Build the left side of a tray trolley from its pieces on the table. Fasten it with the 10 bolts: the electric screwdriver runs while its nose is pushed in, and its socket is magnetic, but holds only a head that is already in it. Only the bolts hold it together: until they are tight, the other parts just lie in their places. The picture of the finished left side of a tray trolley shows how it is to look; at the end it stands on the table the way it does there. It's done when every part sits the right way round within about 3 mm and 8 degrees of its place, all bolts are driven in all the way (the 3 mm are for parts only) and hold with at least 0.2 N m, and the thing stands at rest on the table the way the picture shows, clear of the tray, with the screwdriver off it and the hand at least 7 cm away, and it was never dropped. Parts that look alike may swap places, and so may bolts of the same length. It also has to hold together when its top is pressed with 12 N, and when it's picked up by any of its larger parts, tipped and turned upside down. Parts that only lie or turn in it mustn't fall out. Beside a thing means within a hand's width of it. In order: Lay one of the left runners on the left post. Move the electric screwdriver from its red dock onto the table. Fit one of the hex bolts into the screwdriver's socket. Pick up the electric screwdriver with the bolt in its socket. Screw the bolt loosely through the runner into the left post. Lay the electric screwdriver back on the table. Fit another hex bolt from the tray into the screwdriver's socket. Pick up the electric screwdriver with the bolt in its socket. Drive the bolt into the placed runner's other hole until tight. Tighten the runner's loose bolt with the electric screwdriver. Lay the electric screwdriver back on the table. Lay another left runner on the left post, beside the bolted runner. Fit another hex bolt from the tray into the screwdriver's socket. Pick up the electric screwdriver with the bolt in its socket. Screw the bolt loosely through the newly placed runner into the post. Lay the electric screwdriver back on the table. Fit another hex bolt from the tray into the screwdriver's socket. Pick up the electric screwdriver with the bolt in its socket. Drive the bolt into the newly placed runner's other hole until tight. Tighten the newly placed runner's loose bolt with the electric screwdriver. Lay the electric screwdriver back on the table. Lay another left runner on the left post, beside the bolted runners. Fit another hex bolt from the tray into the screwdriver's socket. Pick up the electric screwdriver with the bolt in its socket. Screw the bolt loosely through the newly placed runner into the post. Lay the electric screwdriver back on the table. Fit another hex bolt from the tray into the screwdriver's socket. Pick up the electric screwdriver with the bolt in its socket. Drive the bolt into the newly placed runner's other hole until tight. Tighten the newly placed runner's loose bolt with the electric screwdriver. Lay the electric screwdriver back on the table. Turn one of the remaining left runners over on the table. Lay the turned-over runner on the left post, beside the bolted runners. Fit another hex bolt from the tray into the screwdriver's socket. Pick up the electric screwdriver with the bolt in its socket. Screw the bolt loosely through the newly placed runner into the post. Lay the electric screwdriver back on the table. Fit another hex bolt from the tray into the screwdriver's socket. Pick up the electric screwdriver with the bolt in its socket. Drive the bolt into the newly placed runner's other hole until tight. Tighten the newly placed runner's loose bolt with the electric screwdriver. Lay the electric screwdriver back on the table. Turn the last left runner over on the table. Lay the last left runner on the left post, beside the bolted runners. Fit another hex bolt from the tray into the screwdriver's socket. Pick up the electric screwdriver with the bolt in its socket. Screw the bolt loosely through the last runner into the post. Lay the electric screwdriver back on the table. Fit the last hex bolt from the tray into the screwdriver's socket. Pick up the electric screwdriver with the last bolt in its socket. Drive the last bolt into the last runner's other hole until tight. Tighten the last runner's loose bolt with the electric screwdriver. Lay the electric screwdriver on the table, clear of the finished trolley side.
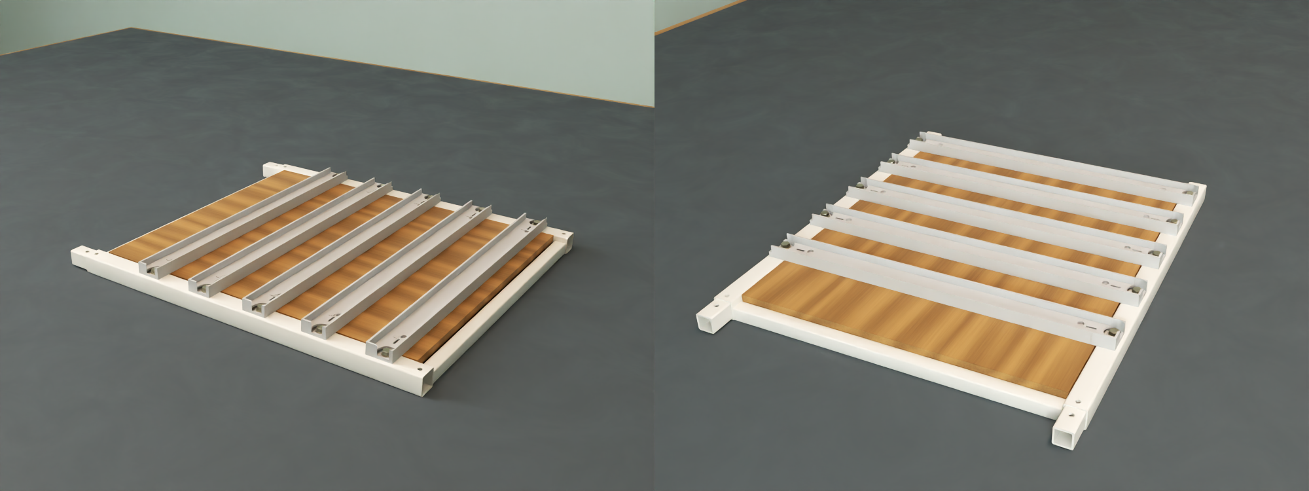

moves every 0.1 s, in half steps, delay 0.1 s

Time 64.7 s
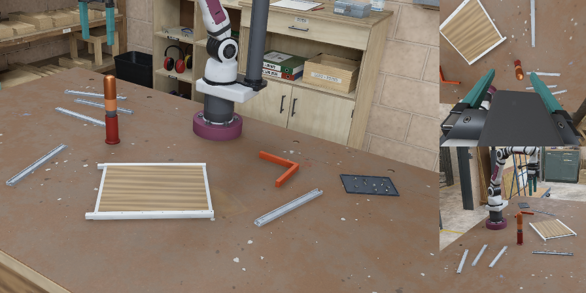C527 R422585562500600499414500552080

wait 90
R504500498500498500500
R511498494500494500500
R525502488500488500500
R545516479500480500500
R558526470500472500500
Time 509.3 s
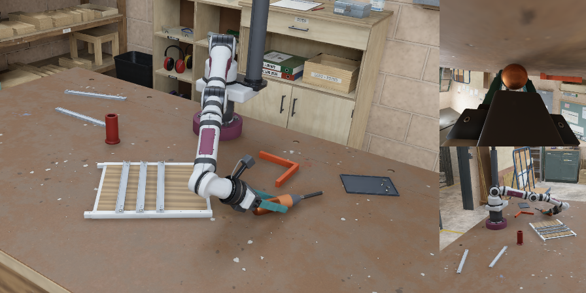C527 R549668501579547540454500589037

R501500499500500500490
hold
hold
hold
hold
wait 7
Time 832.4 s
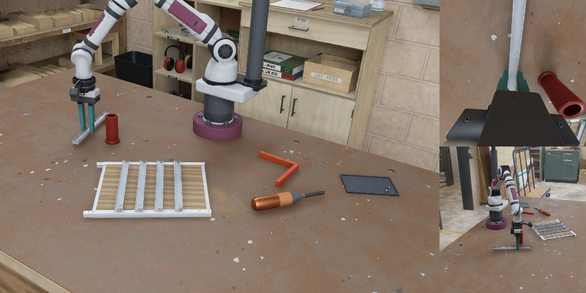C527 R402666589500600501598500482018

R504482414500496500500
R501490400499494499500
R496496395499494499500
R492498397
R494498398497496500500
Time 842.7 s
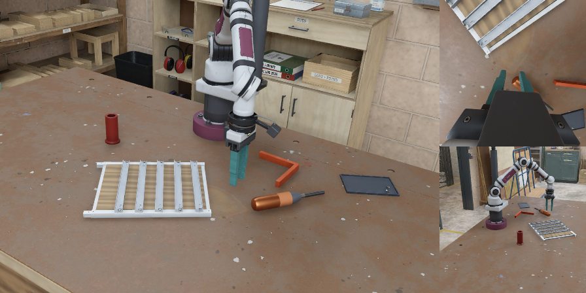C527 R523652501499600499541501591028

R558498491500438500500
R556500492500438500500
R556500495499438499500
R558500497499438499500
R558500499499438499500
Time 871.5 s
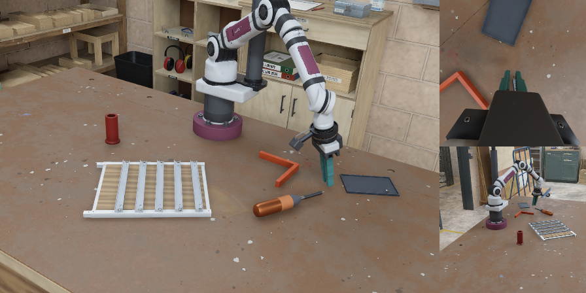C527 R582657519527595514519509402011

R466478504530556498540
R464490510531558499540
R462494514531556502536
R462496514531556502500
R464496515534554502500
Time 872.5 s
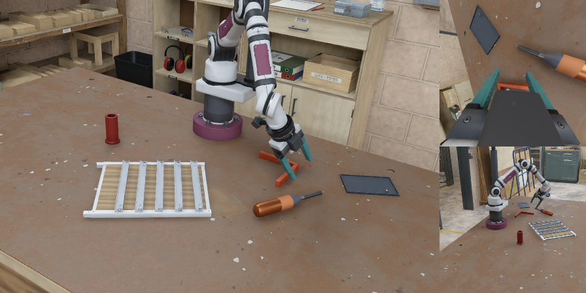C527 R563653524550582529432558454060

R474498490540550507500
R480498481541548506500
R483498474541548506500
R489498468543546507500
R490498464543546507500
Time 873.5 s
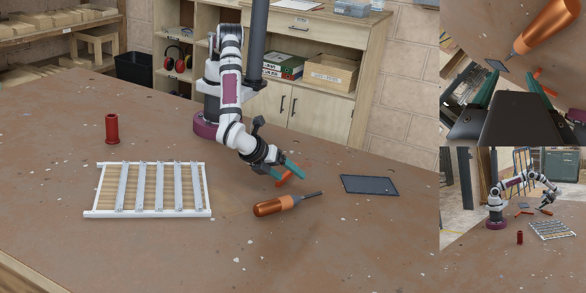C527 R555652508569562538432538562060

R483504462543536507500
R483512468538532506500
R485522478534526504500
R488526486526520502500
R494522492513512501500
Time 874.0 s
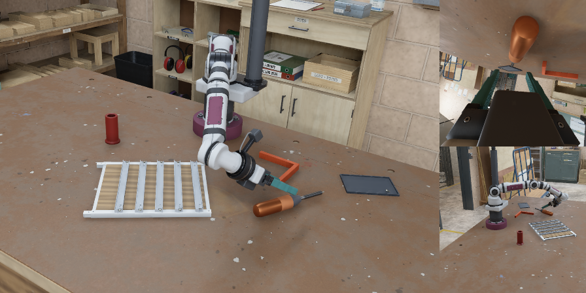C527 R551656501576552538450509586060

R498516496504504501500
hold
hold
hold
hold
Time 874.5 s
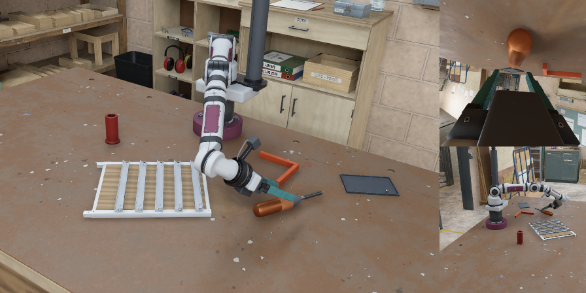C527 R551658501576552538451507587060

hold
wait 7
R500502500
R500512500
R499522501500500500490
R499532501
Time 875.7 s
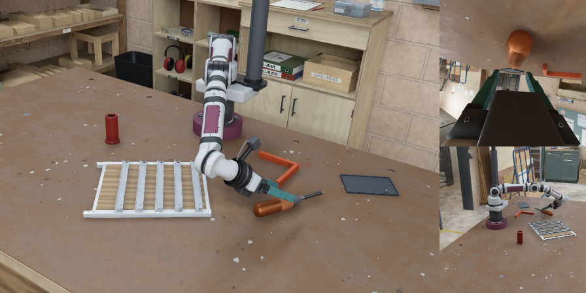C527 R551660501576552538451507587060

R499536501
R500532500
R501526499500500500500
R500518500
R500510500
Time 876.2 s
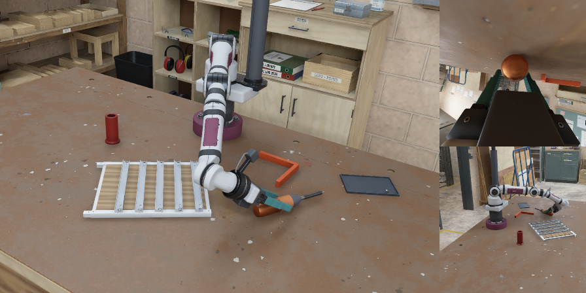C527 R551668501576552539451507587050

hold
hold
R499500499500500500460
R499500499500500500460
R500500500500500500460
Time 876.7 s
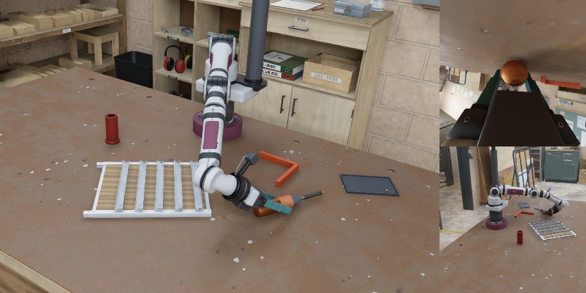C527 R550668501576552538451507587042

R501500501500500500463
hold
hold
hold
hold
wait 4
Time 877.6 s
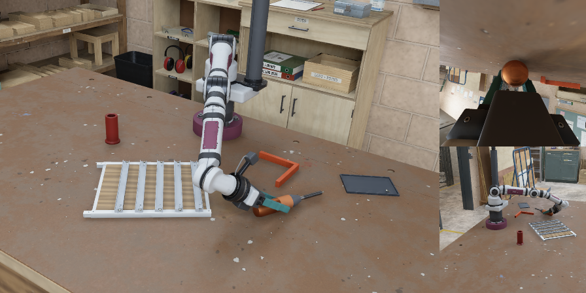C527 R550668501576552538451507587037

hold
hold
hold
hold
hold
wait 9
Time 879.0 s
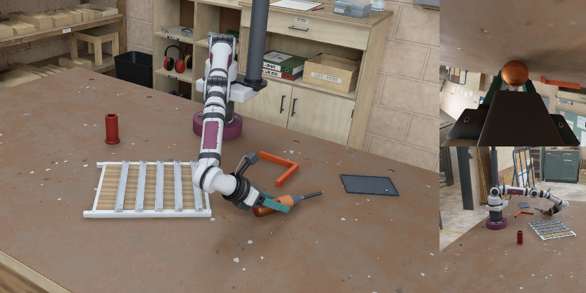C527 R550668501576552538451507587037

hold
R500496500
R500486500
R500470500501500501500
R499454499502502504500
R497438500503506511500
R494424503506508517500
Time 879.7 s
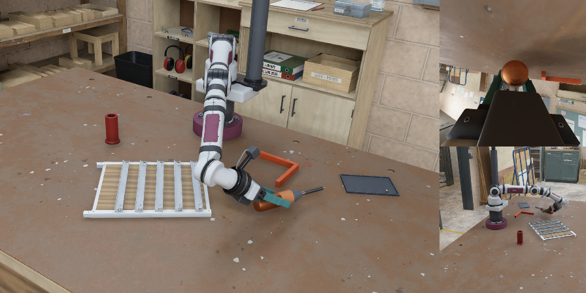C527 R550661501575554537452505588037

R487418505508510521500
R480416506511514526500
R472422509514518532500
R459430514514520535500
R447446522516524539500
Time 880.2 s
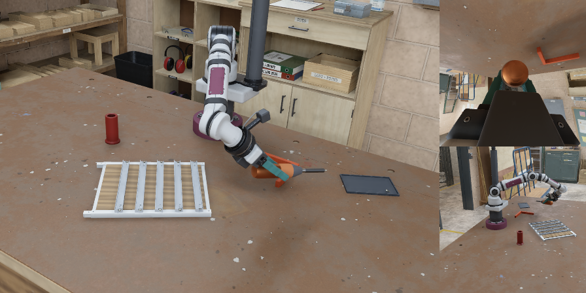C527 R545641503565568533466488593037

R436464528516526542500
R432482532516528545500
R428492537516530545500
R428498539516532545500
R431500539516532545500
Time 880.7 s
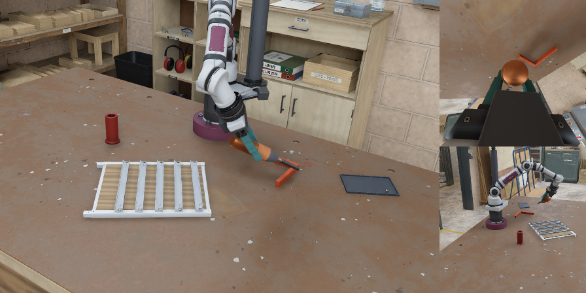C527 R528635511543586528501468595037

R434500542516532545500
R435500546514532546500
R437498548513534545500
R440494550513534545500
R442490553511534543500
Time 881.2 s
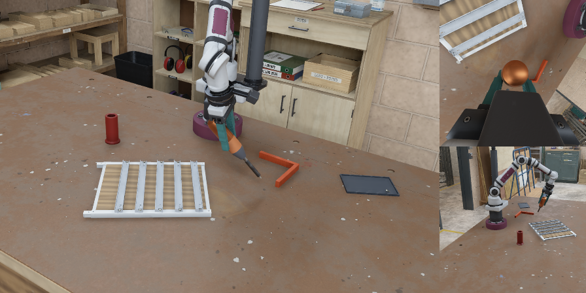C527 R510635523514594531543466584037

R444486557510534545500
R447480560511534543500
R450476563511532543500
R454472564510530542500
R458470562508528538500
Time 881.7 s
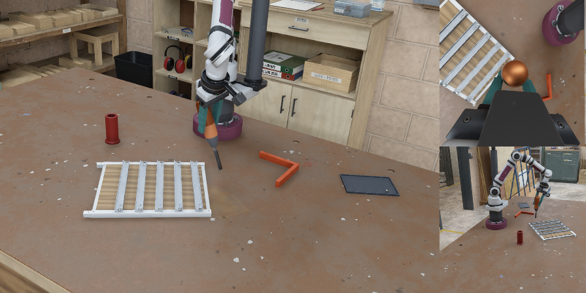C527 R496631540487591538577485563037

R468478552507524531500
R479494538506516522500
R487504523505510515500
R493508510
R499506501
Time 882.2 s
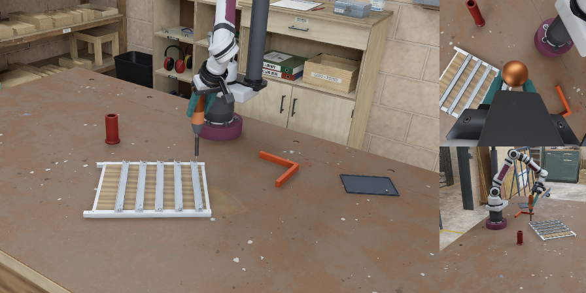C527 R490628550474585546587500549037

R500502500
hold
hold
hold
hold
hold
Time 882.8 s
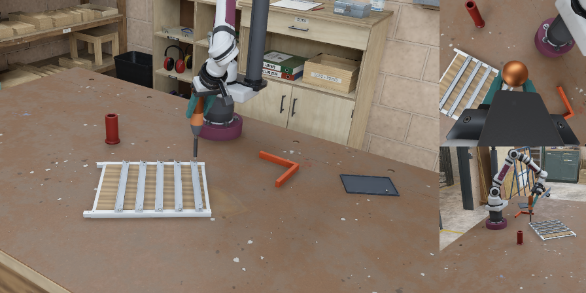C527 R490629550474585546587500549037

hold
hold
hold
hold
hold
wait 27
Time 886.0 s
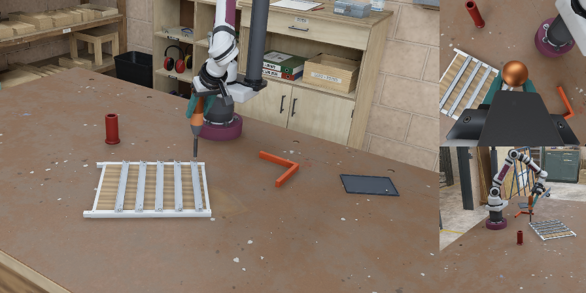C527 R490629550474585546587500549037

hold
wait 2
R500500500
R499502499
R499506499
R500506497
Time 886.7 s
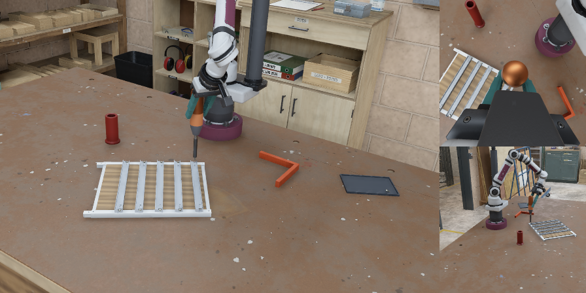C527 R490630550474585546587500549037

R501506499
R500504500
R500504500
R500502500
R500500500
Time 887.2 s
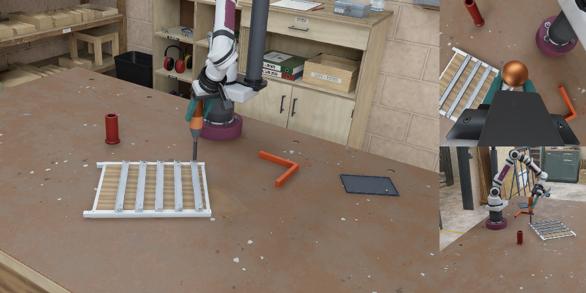C527 R489632550474585546587500549037

R500500500
R500502500
hold
R500500500
hold
R501500499
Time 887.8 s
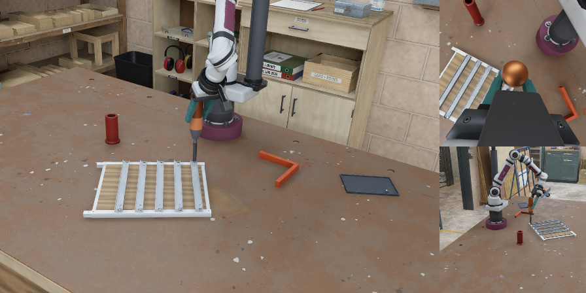C527 R489633550474585546587500549037

hold
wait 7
R500500500
hold
R501500501
R501502501
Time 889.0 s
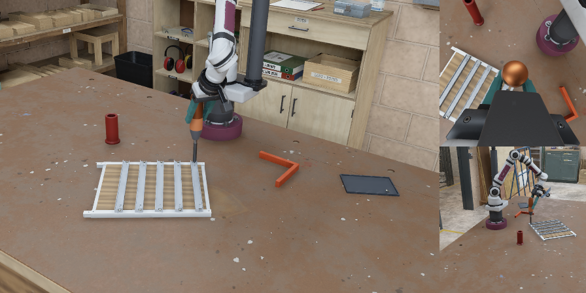C527 R490633550474585546587500549037

R500502503
R499504501
R499502499
hold
R500502497
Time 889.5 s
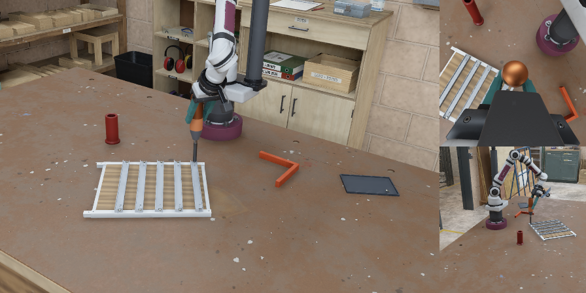C527 R490633550474585546587500549037

hold
R503502500
hold
R504502501
hold
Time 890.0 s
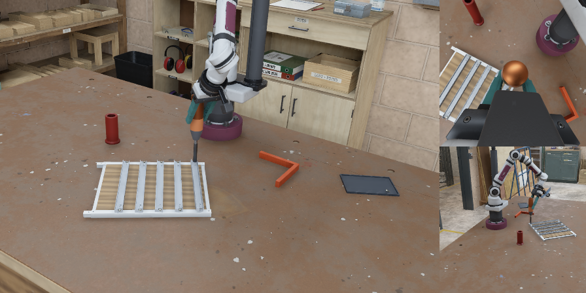C527 R490633550474585546587500549037

R500502503
hold
R499502504
R497502503
R496502502
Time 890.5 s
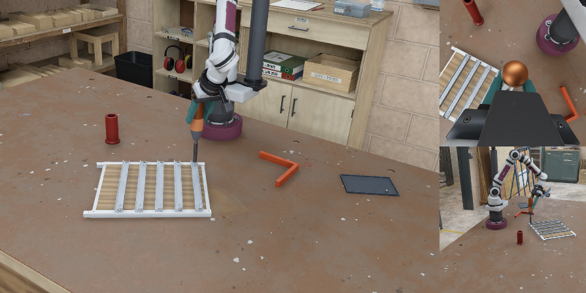C527 R490634551474585545587501549037

R497502500
R497502500
hold
R497500500
hold
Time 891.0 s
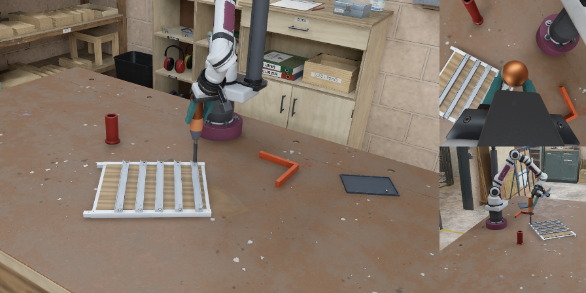C527 R489633550475585546587500549037

R499502499
hold
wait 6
R500500500
R501500501
R503500500
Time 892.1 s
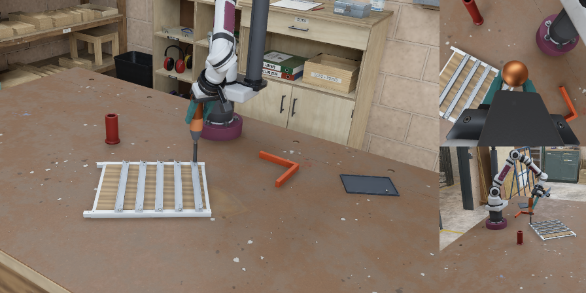C527 R490633550475585546587500549037

R504500501
hold
R504502501
hold
hold
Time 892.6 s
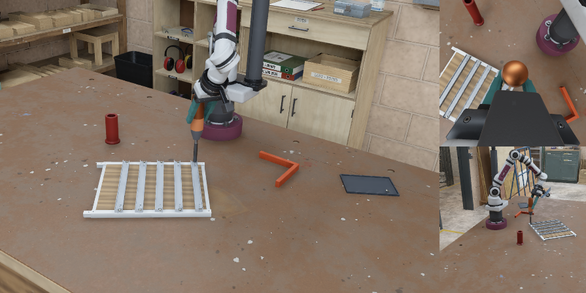C527 R490633550473585545587502549037

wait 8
R500506500
R496510499
hold
R497506500
hold
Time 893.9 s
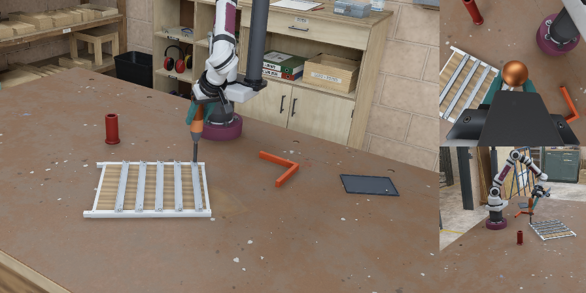C527 R490634550474585546587500549037

hold
hold
hold
hold
hold
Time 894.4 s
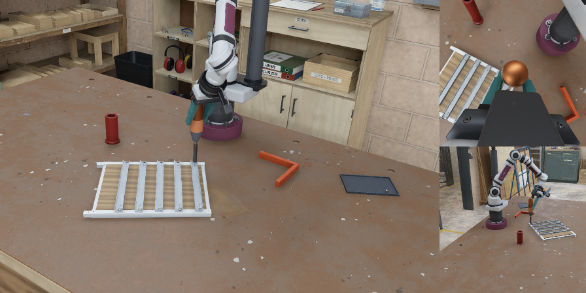C527 R490634550474585546587500549037

hold
hold
hold
hold
hold
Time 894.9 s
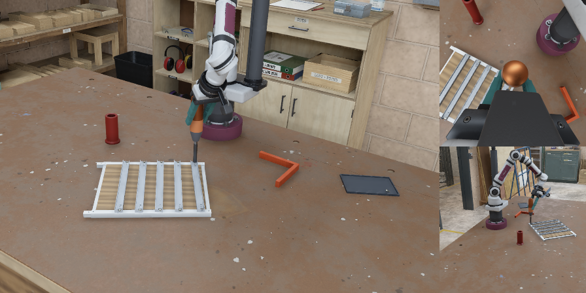C527 R490635550474585546587500549037

hold
R500500500
R500496500
hold
hold
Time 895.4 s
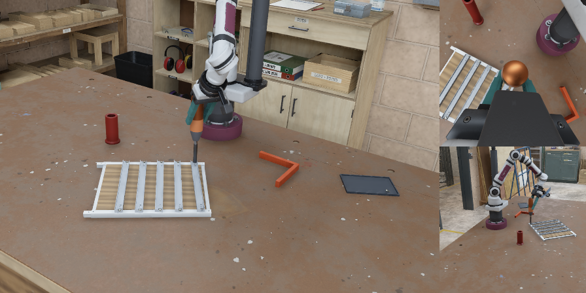C527 R490634550474585546587500549037

hold
hold
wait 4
R493500490505500494500
R481500477518500487500
R473502467526500481500
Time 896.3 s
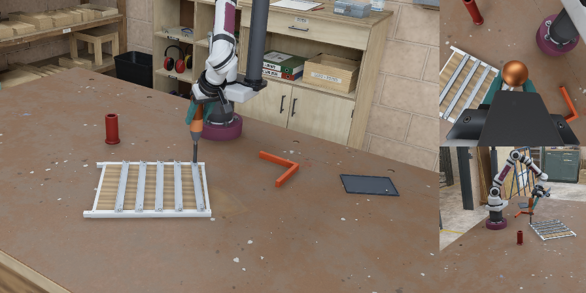C527 R489634549477584550587495549037

R472504466528500479500
R473506464526500478500
R475508466525498479500
R481506474518498484500
R490496488
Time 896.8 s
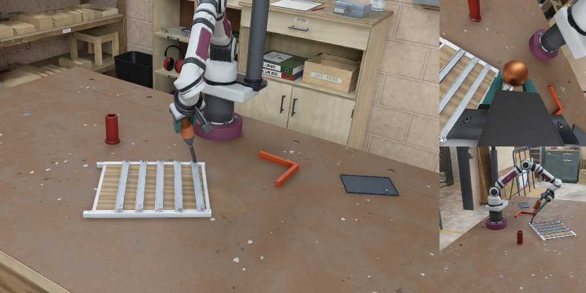C527 R482636540494570571583464543037

R497492497
hold
hold
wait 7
R500496500
R501488499501500499500
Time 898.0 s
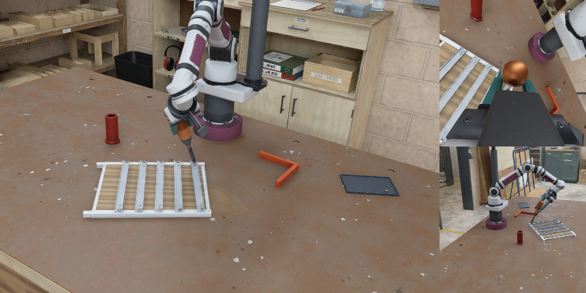C527 R481635539494570571582463543037

R507482496501498496500
R528492488499494483500
R547508478497490468500
R560522474494484456500
R567528469493482449500
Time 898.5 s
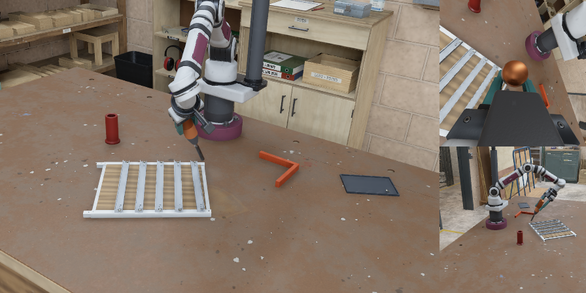C527 R488634536502571570572450548037

R567532469490482447500
R564532469487482447500
R564530469484482447500
R564528469481482447500
R564528469478482447500
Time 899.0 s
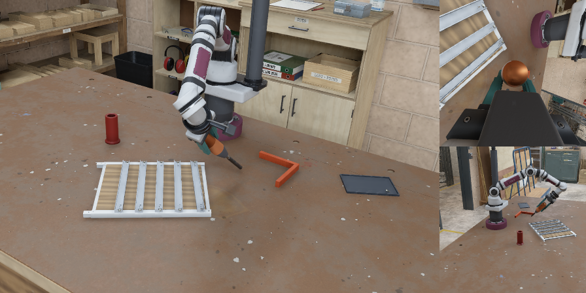C527 R506643528525572565532431564037

R563526471477484448500
R563524468474486449500
R563524468473486450500
R563524468470486450500
R565524468469488452500
